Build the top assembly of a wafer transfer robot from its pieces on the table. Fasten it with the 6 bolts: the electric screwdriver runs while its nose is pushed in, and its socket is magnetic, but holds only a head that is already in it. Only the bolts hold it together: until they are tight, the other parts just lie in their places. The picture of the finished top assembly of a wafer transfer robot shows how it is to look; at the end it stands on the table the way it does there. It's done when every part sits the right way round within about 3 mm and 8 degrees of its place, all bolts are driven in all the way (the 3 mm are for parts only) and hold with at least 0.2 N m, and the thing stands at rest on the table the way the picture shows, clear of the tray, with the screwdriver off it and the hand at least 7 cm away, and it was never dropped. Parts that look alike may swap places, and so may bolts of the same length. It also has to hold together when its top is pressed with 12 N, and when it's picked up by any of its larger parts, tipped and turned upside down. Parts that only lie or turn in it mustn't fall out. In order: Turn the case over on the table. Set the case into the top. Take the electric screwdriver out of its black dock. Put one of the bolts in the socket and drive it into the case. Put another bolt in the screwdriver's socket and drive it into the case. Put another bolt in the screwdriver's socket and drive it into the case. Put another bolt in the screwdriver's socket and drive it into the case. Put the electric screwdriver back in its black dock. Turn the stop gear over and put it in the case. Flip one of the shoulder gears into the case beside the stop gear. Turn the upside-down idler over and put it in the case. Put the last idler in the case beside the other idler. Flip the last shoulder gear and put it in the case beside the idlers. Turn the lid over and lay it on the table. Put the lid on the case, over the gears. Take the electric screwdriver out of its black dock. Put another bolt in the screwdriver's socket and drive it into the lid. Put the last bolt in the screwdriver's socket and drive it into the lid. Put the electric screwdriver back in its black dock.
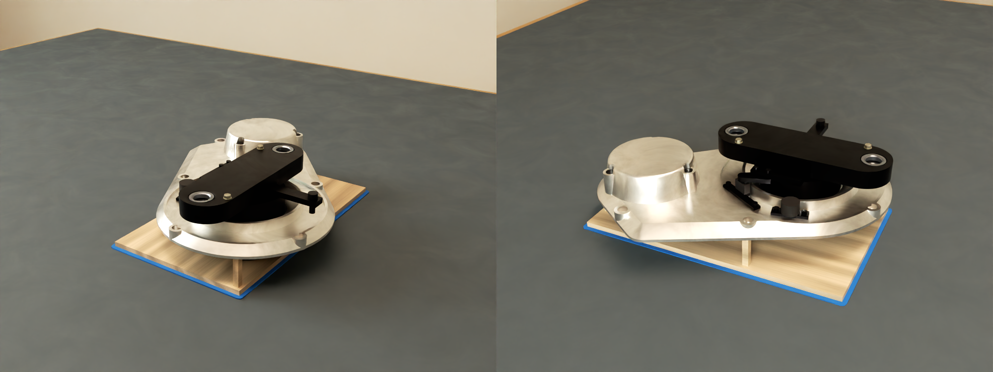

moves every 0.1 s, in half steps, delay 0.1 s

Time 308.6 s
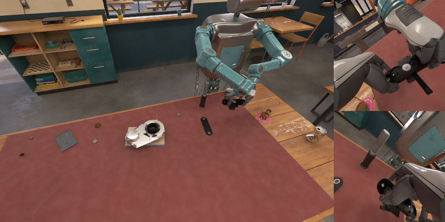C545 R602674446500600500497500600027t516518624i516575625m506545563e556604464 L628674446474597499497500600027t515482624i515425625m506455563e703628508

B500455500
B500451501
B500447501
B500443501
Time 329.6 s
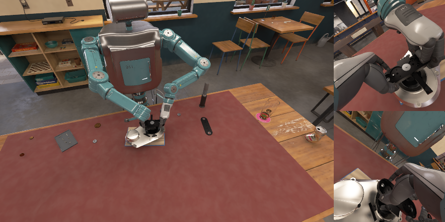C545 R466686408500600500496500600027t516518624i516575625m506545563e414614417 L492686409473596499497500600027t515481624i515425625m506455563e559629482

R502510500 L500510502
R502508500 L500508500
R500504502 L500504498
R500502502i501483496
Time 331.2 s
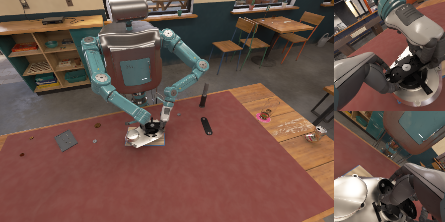C545 R466692409500600500496500600027t515518624i515575625m506545563e416618418 L492693409474596499497500600027t515482624i515425625m506455563e557633483

L500500500
hold
hold
hold
hold
Rt500518496
hold
hold
hold
hold
hold
hold
hold
hold
hold
hold
hold
hold
hold
hold
hold
hold
Lt502479495
hold
hold
hold
hold
hold
hold
hold
hold
hold
hold
hold
hold
hold
hold
hold
hold
hold
hold
hold
hold
hold
Rt500519496
hold
hold
hold
hold
hold
hold
hold
hold
hold
hold
hold
hold
hold
hold
hold
hold
hold
hold
hold
hold
hold
hold
Rt499519496
hold
hold
hold
hold
hold
hold
hold
hold
hold
hold
hold
hold
hold
hold
hold
Rt500519496
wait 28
R500500500 L500500500
R500502500
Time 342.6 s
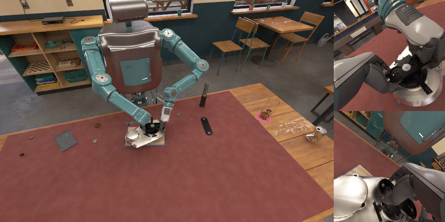C545 R466693409500600500497500600027t515518624i515575625m506545563e416619419 L492693409473596499497500600027t515481624i515425625m506455563e557633483

R500502502 L500502502
hold
R500500502 L500502500
hold
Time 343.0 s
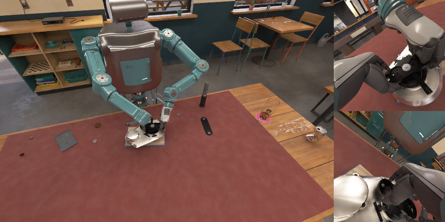C545 R466694409500600500497500600027t515518624i515575625m506545563e416619419 L492694409473596499497500600027t515481624i515425625m506455563e557633483

R500500500
hold
hold
hold
hold
hold
hold
hold
hold
hold
hold
hold
hold
hold
hold
hold
hold
hold
hold
hold
hold
hold
hold
hold
hold
hold
hold
hold
Rt501518496
hold
hold
hold
hold
hold
hold
hold
hold
hold
hold
hold
hold
hold
hold
hold
hold
hold
hold
hold
hold
hold
hold
hold
hold
hold
hold
hold
Rt500519496
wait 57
R500498500 L500498500
R500496500 L500496500t503479495
R500494500
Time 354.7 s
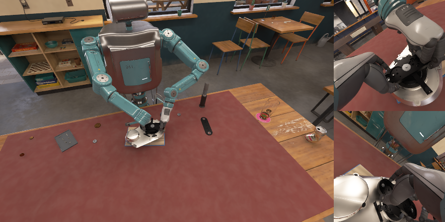C545 R466694409500600500497500600027t515518624i515575625m506545563e416620419 L492694409474596499497500600027t515481624i515425625m506455563e557633483

L500496498
R500496500
hold
hold
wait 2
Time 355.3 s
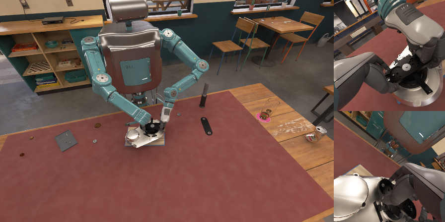C545 R466693408500600500497500600027t515518624i515575625m506545563e416619419 L492694409473596499497500600027t515482624i515425625m506455563e557633483

hold
hold
hold
Lt502479495
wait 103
R498498500 L500498500500498500500
R498500500500498500500 L500498500500498498500
hold
L500498500
R500500500 L500500500
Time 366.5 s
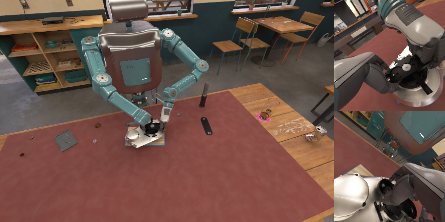C545 R466694408500600500496500600027t514518624i515575625m506545563e416619419 L492694409474597499496500600027t515482624i515425625m506455563e557633483

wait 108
R498500500t500510499i501490499 L500500500t501488498i501510498
Rt500501500i500499500 Lt500499500i500501500
Rt500499500i500501500 Lt500501500i500499500
Rt500499500i500501500 Lt500502500i500499500
R500502500 Lt501500500
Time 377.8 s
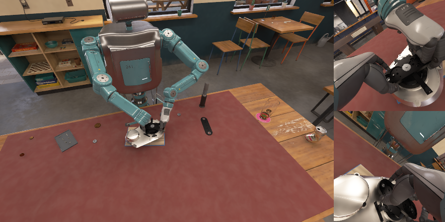C545 R465694408500600500496500600030t514516624i514577625m506545563e416620419 L492694409474597499496500600030t515484624i515423625m506455563e557634483

Lt500501500i500499500
Rt500496500i500504500 Lt500505500i500495500m500501502
Rt500495500i500505500 Li500495500m500501506
Lt500503500i500497500m500502507
Rt501499500i501501500m500499505 Lm500501507
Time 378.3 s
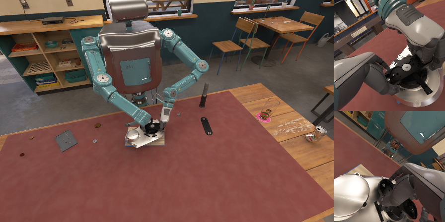C545 R465694408500600500496500600036t514512624i514581625m506545563e416620419 L492694409474597499496500600036t515488624i515418625m506456567e557634483

Rt501497500i501504500m500498507 Lt500504500i500497500m500500506
Rm500499509
Rm500500506 Lt500503500
Rm500501504
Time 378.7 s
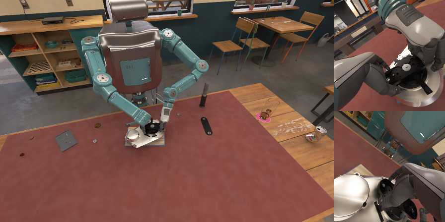C545 R465694408500600500496500600039t515509624i515584625m506543571e416620419 L492694409474597499496500600040t515491624i515416625m506457573e557634483

R500494500t500498500i500501500 L502496500t500501500i500498500
R500484500i500501500 L504488500
R500474500m500500501 L506476501
R498464502e485472487 L508464501
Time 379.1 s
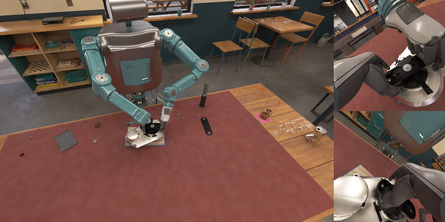C545 R465692408500600500496500600042t515508624i515586625m506544573e416619419 L492692409474597499496500600042t515492624i515414625m506457574e557633483

R498466502 L510466499
R500480502 L506480499
hold
L500500500
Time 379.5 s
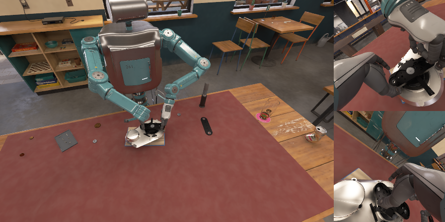C545 R465686409500600500496500600042t515507624i515586625m506544574e413614416 L494687409474597499496500600042t515492624i515414625m506457574e559630483

hold
R500500500
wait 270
Lt506497501i501501499m500500501
Lt528483499i503503496m499497509
Lt550459488i505508489m499487522
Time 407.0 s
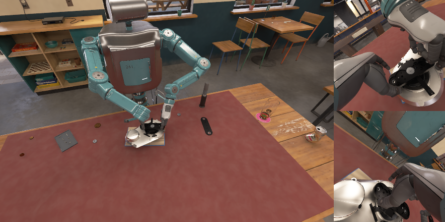C545 R465686409500600500496500600042t515507624i515586625m506544574e413614416 L494687409474597499496500600041t518491625i515415625m506457574e559630483

Lt550437470i507504483m499471531
Lt526429456i505500486m500467527
Lt503448465i503498493m500475515
Lt495474481i501499496m500486506
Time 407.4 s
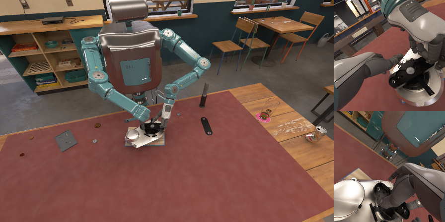C545 R465686409500600500496500600042t515507624i515586625m506544574e413614416 L494687409474597499496500600000t575423592i522420608m505428608e559630483

Lt493490493m500492502
Lt495495497
Lt496497499
hold
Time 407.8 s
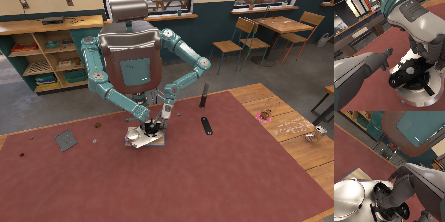C545 R465686409500600500496500600042t515507624i515586625m506544574e413614416 L494687409474597499496500600000t566405580i523420605m505417611e559630483

hold
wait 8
Le495520510
Le488542519
Le482554525
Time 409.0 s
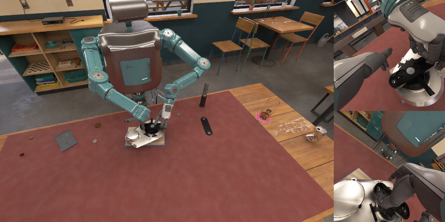C545 R465686409500600500496500600042t515507624i515586625m506544574e413614416 L494687409474597499496500600000t565405580i523420605m505417611e559631484

Le478554524
Le474554524
L500500500500500500500e470552524
Le466552523
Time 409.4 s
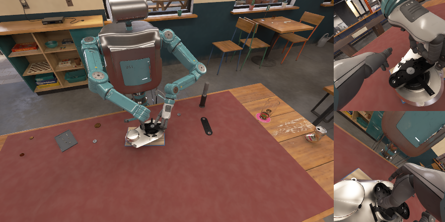C545 R465686409500600500496500600042t515507624i515586625m506544574e413615416 L494687409474597499496500600000t565405580i523420605m505417611e554643489

L500496500e466546519
L502480502499500506500
L506456504501500512500
L509434507500500522500
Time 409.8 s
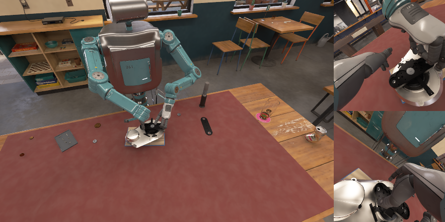C545 R465686409500600500496500600042t515507624i515586625m506544574e413615416 L494685409472596499496500600000t565405580i523420605m505417611e549651493

L513420509501500532500
L519412512501500538500
L527410516501500540500
L532412525501500540500
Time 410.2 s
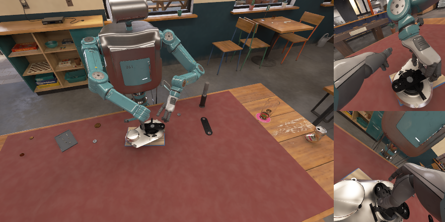C545 R465686409500600500496500600042t515507624i515586625m506544574e413615416 L496669411453588499496499600000t565405580i523420605m505416611e555646496

L537416531501500540500
L543422538499496540500
L547430542497492538500
L552438549497490538500
